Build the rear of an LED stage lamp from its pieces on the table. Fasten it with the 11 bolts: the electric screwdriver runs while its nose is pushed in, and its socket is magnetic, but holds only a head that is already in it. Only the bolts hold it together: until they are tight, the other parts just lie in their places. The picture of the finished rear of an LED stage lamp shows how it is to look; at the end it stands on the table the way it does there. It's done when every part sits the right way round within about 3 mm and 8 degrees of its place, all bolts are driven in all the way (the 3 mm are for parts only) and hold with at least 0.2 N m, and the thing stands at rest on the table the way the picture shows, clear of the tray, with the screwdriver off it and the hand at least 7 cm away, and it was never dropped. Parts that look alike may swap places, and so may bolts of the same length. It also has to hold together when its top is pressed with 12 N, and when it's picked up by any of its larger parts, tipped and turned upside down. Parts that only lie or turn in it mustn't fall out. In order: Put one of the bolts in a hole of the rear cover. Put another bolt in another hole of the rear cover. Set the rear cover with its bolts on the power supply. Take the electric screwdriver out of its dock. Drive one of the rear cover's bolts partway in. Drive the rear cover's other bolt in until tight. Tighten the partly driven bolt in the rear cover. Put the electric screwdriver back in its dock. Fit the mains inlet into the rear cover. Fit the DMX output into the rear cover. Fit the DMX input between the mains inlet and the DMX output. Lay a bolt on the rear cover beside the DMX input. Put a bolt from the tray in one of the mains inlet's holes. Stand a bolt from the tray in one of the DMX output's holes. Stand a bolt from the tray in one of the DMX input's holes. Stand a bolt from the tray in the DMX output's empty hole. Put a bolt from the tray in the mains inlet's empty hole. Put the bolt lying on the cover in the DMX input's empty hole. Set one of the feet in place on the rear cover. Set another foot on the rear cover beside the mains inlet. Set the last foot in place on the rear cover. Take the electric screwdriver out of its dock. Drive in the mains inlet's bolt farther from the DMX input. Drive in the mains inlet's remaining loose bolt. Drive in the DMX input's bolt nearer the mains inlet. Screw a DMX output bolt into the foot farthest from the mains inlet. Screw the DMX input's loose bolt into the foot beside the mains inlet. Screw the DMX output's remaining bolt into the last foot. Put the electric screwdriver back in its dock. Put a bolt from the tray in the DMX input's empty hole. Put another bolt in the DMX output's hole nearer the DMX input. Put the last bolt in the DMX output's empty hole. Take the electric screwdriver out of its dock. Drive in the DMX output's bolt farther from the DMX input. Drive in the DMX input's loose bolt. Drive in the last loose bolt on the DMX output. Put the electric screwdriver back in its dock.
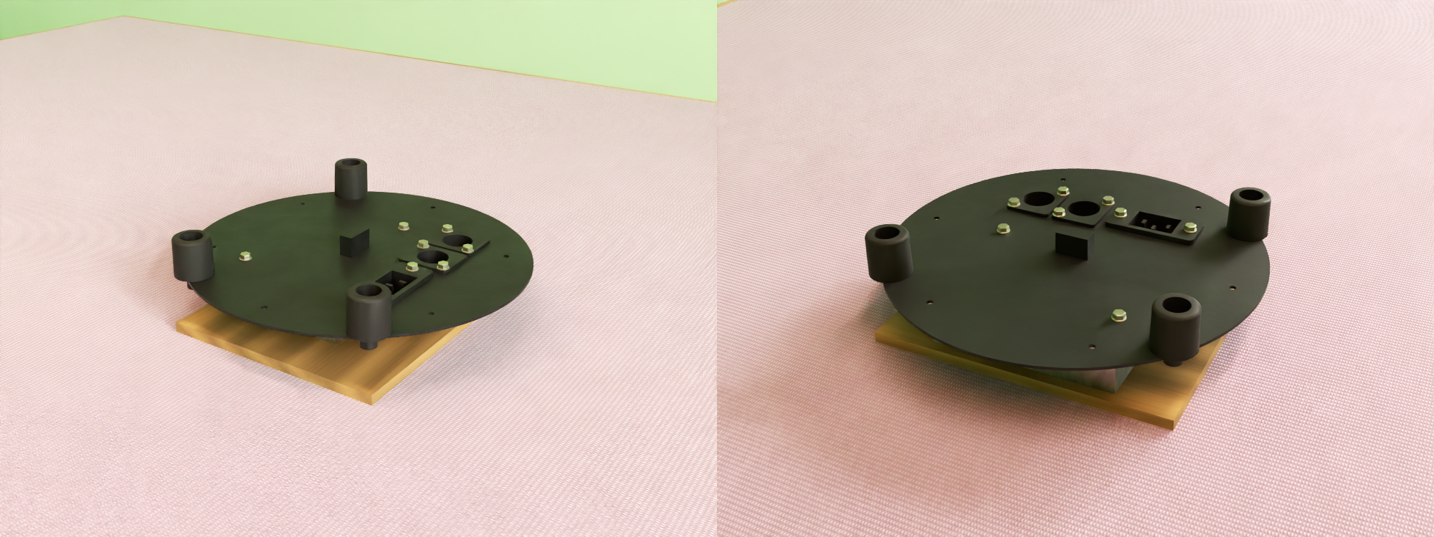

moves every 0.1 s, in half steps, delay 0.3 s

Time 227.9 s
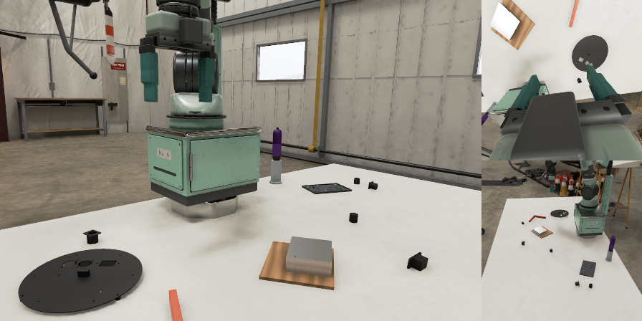C511 R477500396500600500424500435094e474396464

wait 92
R502500500
R512502499
R528504499500498500466
R550506498
R570510497500498500500
R586514498500496500500
R598516502500494500500
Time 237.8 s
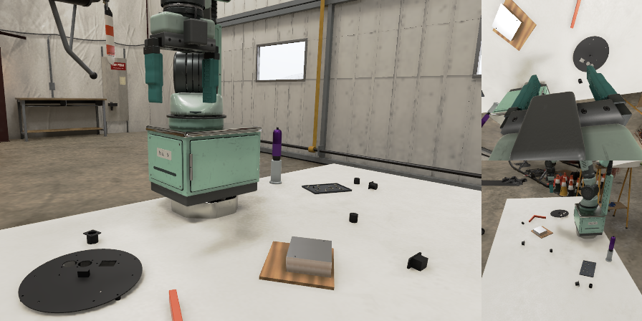C511 R481501396500600500425500434094e476396463

R600518508
R601520514500496500500
R599520520500496498500
R597520524500496498500
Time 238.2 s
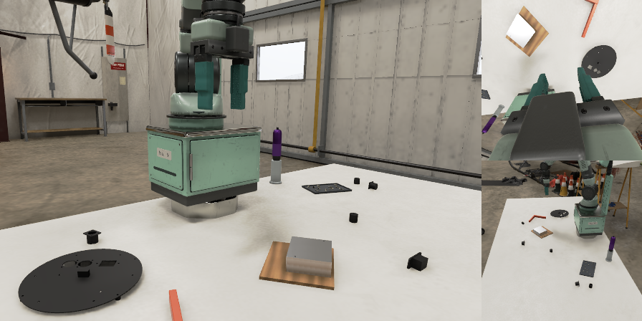C511 R503505397499600500427499432060e481398459

R597522530500496500500
R592522534500496500500
R592522540500496498500
R590524544500494498500
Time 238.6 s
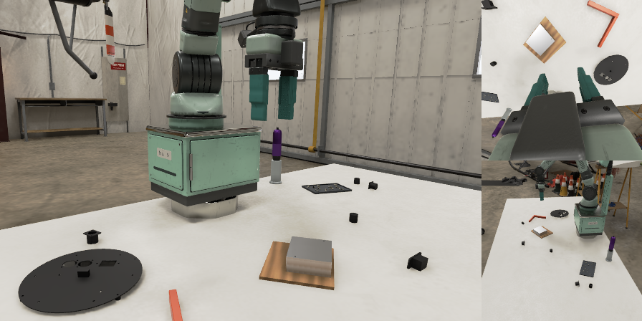C511 R524509402499600500429499430060e489400456

R588524548
R584524552500496500500
R585524558500496500500
R579524561500496500500
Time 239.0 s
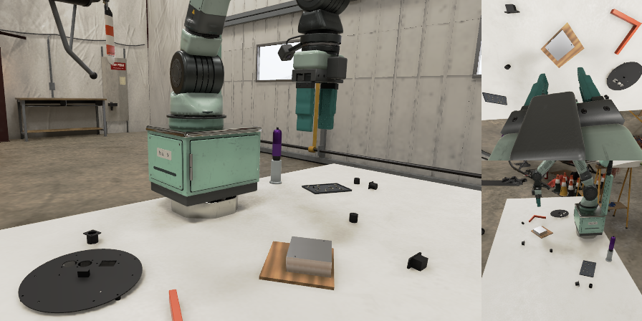C511 R542514410500600500431500427060e499403455

R577524567500496500500
R573524569500496498500
R567526571500496498500
R565526577500496500500
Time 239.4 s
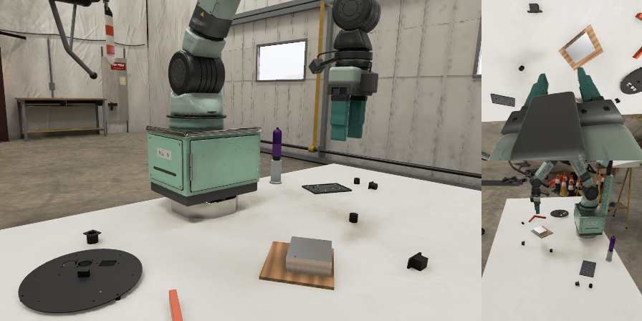C511 R562520424499600500434499425060e509407456

R564526581500496500500
R558526582500496500500
R556528586500496498500
R552528586500496498500
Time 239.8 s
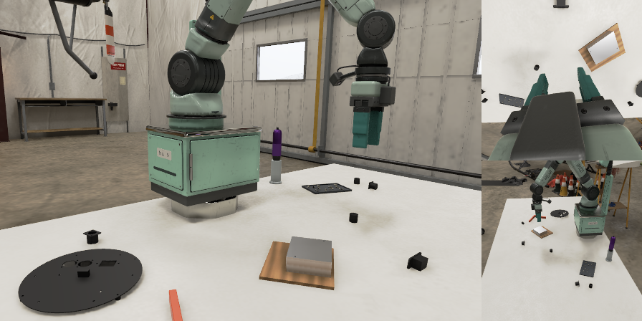C511 R574524438499600499435499424060e520411461

R546526588500496500500
R542524592502496500500
R534526591502496500500
R532528595500496500500
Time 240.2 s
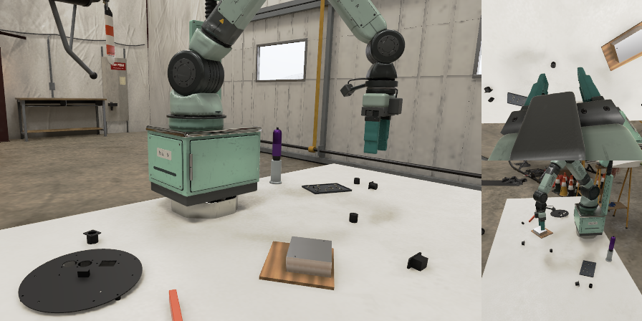C511 R586530457500600499438499422060e529415468

R528530597500496500500
R522528597500496498500
R518528601500496498500
R514528597500496500500
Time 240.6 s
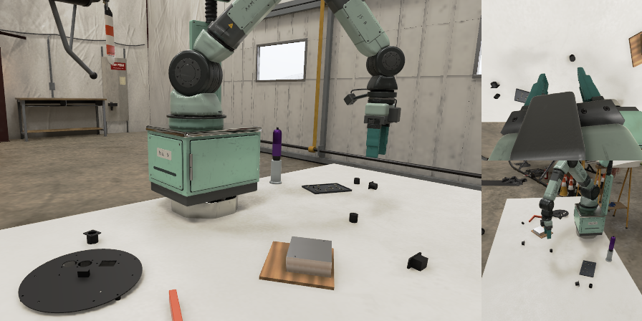C511 R593536477499600499440499420060e537420478

R510528600
R506530602502496500500
R500530600
R496530598500496500500
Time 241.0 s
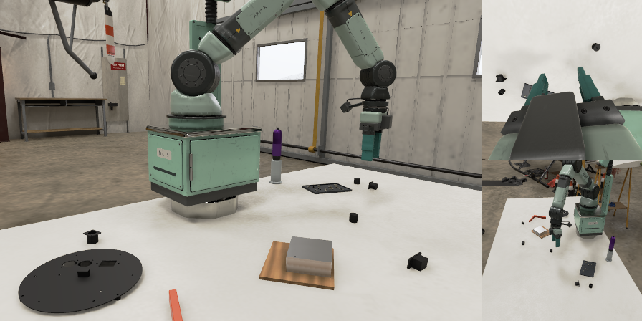C511 R597542498500600499442499418060e543425490

R490530597500496500500
R486532599500496498500
R482534593500496498500
R484532585
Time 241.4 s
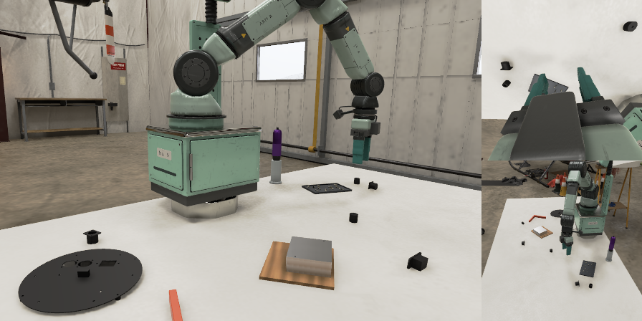C511 R597549520500600499445499417060e546430503

R485532567500498500500
R486530547e507524526
R493522526502498500500
R497516514
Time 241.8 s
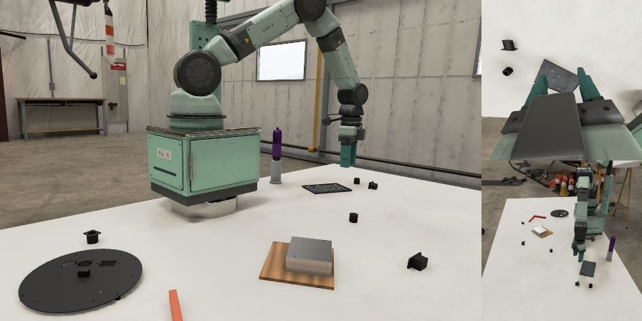C511 R593557541500600499447499415060e546436515

R498506506
R498502502500500500500
R500500500
hold
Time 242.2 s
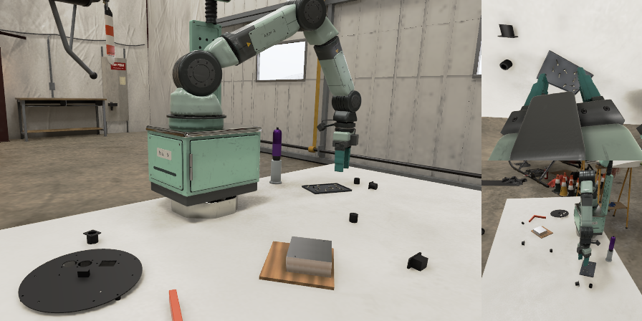C511 R592560545500600500447500415060e548438517

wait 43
R500500502502502502500
R500500504504506506462
R500502506506510510500
R500502510509514516500
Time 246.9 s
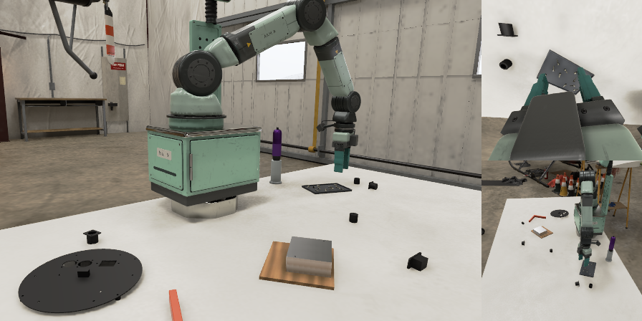C511 R592560545500600500447500415060e548439517

R501504514513520519500
R501504516517522521500
R501504516519524521500
R501504518521524521500
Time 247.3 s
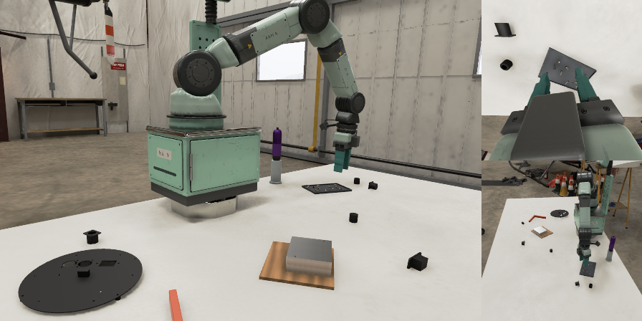C511 R592561547491599506440499420038e551443512

R501504518523524519500
R501506516523524519500
R501506516523524517500
R501508518525524517500
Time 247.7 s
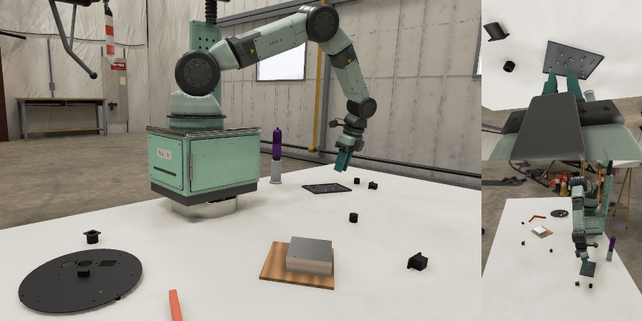C511 R592562550479595522427499432022e556449504

R501508518525526515500
R501508518525524515500
R501508516527524513500
R501508516527524513500
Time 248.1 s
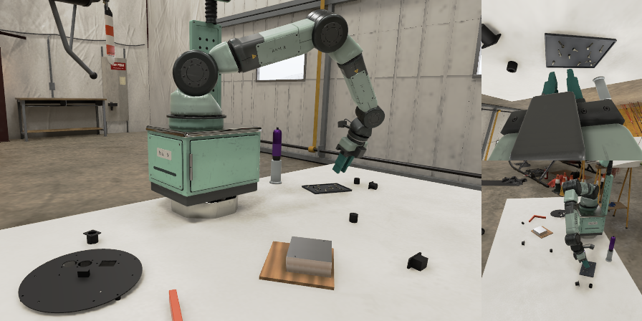C511 R592564554473585545414500448022e560456494

R499510516527524511500
R501510516526524509500
R501512516526524509500
R501514516526522507500
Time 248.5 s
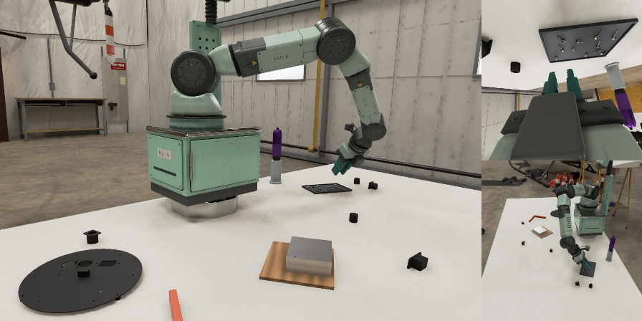C511 R592565558474574563407500462022e562465483

R501516512522518505500
R500516508516514503500
R500514506510508502500
R500510504
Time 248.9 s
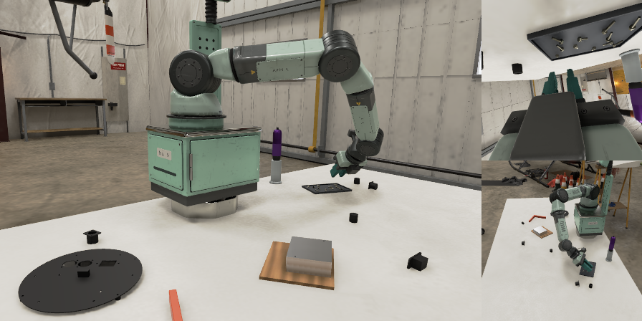C511 R592568561482559579402500478022e563477472

hold
hold
hold
hold
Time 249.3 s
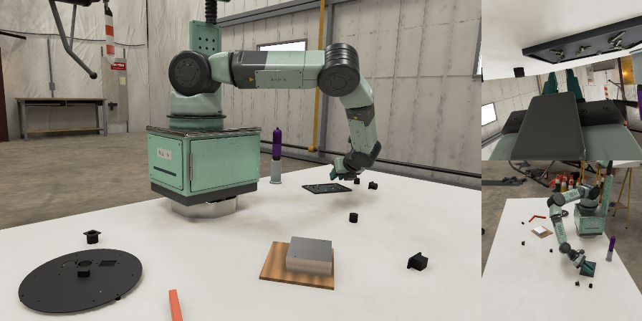C511 R592571562486553583401500483022e562482469

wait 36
R500502500500500500489
hold
R500504500
R500506500
R500510500500498500500
R500510500
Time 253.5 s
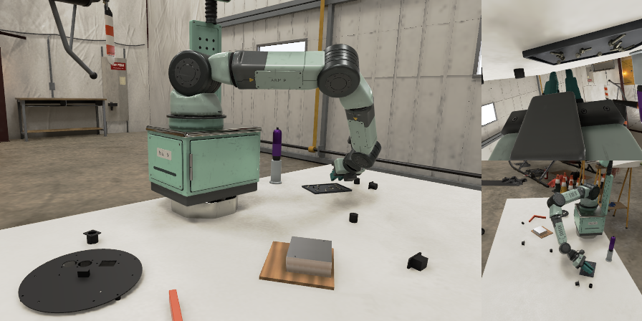C511 R592571562486554583401500483011e562482469

R500510500500498500500
R500510500500498500500
R500512500500498500500
R500510500
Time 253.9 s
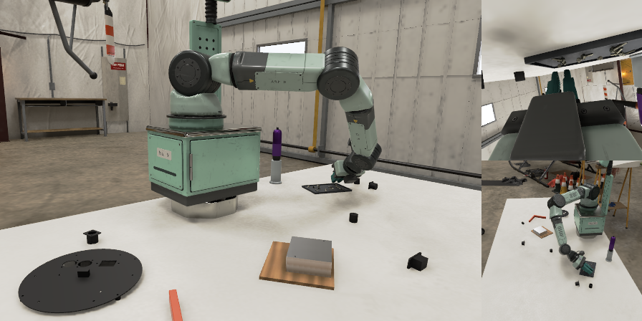C511 R592573562485554583402500482011e563484470

R500508500
R500508500
R500506500
R500500500
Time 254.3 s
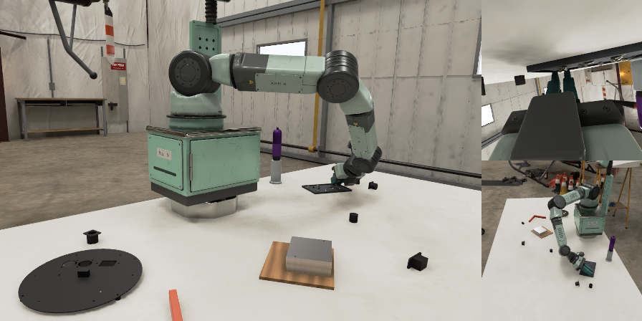C511 R592576562484554583402500481011e563485471

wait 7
R500500500500500500489
hold
hold
hold
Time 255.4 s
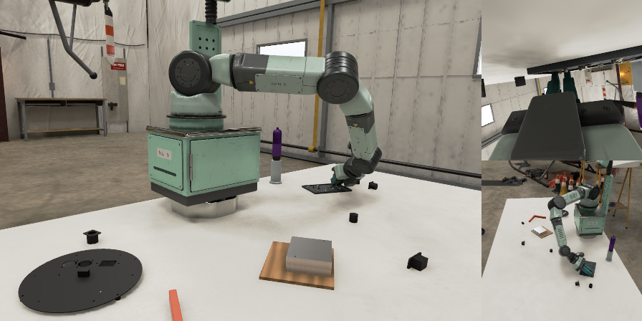C511 R592576562484554583402500481011e563486471

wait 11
R500498500
R500494500
R504488492
R509484478498500500500
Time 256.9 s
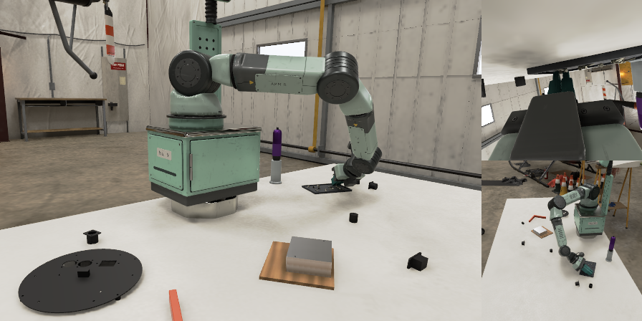C511 R592576562484554583402500481006e563486471

R516482461496502498500
R525482441492506498500
R533484424490508498500
R534488412490508498500
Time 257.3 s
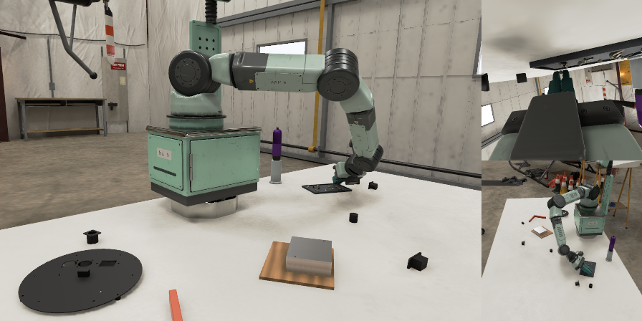C511 R594572558485555582402500482006e562482468

R534492402488508499500
R528494403488508501500
R526494399488508499500
R522496397488510499500
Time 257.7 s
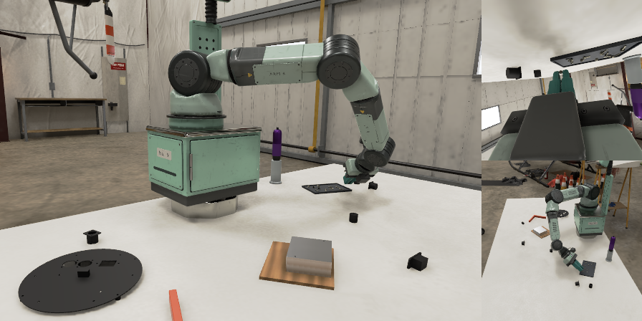C511 R600570542490560579401501487006e560474462

R516494401488510501500
R512494399488508501500
R508494398488508499500
R503496396488508501500
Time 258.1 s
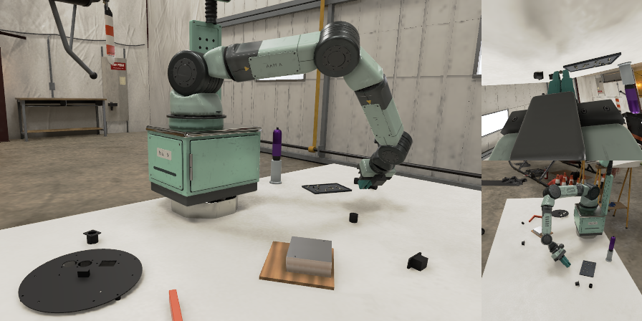C511 R605569520496567574400500494006e556468454

R500494398488508501500
R495494396488510501500
R490496398488510501500
R486496399488508501500
